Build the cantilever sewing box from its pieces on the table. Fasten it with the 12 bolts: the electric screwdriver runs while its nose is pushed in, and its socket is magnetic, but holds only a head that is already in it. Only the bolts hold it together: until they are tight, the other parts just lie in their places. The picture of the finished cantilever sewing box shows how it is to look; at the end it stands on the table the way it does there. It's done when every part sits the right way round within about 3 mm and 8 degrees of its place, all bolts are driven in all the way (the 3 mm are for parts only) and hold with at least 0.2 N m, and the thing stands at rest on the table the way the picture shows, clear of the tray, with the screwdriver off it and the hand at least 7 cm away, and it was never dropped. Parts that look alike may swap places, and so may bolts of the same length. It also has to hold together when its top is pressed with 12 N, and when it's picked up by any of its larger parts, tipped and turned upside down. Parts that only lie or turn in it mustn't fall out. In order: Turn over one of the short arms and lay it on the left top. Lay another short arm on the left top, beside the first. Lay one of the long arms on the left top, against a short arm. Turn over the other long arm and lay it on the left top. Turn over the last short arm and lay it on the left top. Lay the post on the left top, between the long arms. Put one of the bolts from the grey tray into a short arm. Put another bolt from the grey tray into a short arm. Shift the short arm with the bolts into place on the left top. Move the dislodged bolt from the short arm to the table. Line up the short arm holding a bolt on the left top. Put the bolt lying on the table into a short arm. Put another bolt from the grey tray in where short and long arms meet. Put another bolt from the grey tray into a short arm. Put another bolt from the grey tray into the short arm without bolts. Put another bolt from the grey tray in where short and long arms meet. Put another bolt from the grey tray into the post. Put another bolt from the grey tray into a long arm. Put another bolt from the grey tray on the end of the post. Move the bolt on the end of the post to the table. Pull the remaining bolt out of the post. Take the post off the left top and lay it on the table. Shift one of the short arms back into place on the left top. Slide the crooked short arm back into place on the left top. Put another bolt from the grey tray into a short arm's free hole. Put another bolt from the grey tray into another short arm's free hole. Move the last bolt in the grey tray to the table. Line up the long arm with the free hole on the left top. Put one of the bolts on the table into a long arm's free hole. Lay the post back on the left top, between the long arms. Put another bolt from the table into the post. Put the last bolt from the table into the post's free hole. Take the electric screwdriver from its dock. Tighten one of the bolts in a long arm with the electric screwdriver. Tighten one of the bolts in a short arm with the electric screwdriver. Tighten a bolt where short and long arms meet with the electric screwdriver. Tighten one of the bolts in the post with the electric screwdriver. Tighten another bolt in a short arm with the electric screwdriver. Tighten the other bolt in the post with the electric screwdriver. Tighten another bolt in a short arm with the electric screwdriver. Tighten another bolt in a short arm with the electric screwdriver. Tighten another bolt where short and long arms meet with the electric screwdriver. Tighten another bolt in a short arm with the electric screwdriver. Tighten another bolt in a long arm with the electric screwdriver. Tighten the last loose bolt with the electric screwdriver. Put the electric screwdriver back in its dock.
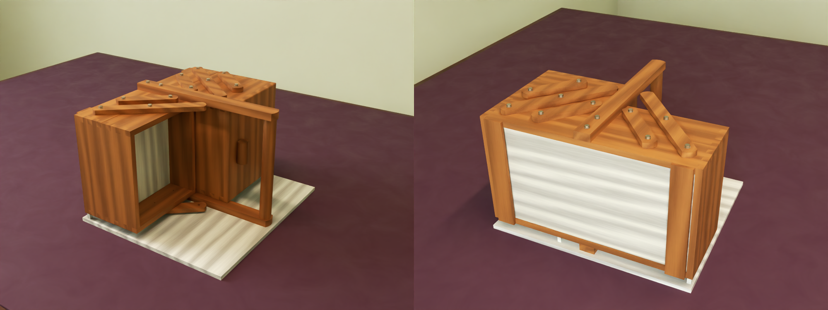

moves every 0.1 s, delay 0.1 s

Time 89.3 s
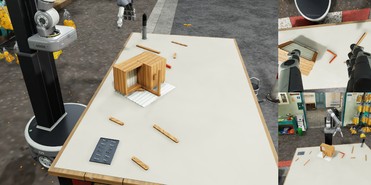C533 R478628661499600501533500594152t500408676i530590678m500590678r470590678e387526643

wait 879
Ri500502499r500502499
Ri500509496r500509496
Ri500517491r500517491
Ri500523488r500523488
Ri500520488r500520488
Ri500516489r500516489
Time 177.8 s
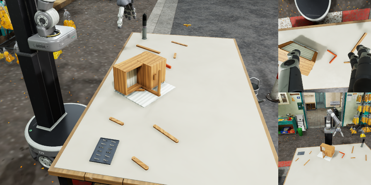C533 R478628661499600501533500594152t500407676i530611668m500590678r470611668e387526643

Ri500511491r500511491
Ri500510492r500510492
Ri500505496r500505496
Ri500502498r500502498
hold
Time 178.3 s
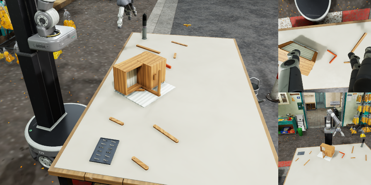C533 R478628661499600501533500594152t500407676i530624657m500590678r470624657e387526643

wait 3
R500499500
Re498505500
hold
Re496510501
Re496513501
Re496515500
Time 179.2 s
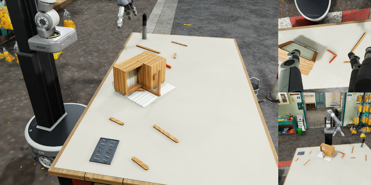C533 R478628661500600501533500594152t500407676i530624657m500590678r470624657e386529643

Re496515500
Re496517501
R500499500e496518501
Re496519501
Re497520500
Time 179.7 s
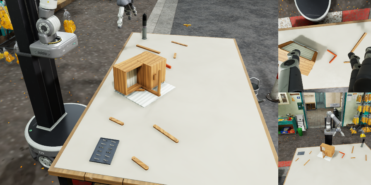C533 R478628661500600501533500595152t500407676i530624657m500590678r470624657e383538643

Re497520500
Re498521501
Re498521501
Re499520500
Re499519500
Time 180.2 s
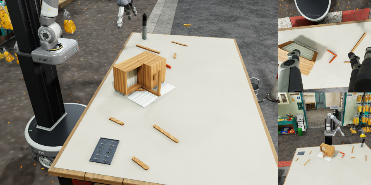C533 R478628661500600501533500595152t500407676i530624657m500590678r470624657e381549644

Re500519500
Re500518500
R500501499e501515500
Re501513500
Re501511500
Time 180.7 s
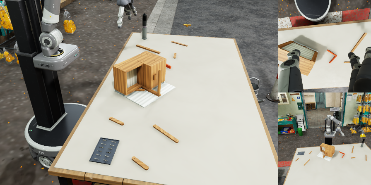C533 R478628661500600501533500595152t500407676i530624657m500590678r470624657e381559644

hold
R500501500e501507500
hold
hold
hold
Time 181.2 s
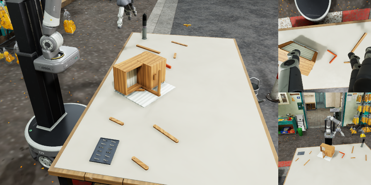C533 R478628661499600501533500594152t500407676i530624657m500590678r470624657e381563644

hold
hold
R500500500
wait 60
R500499500
R500497500
R499495500
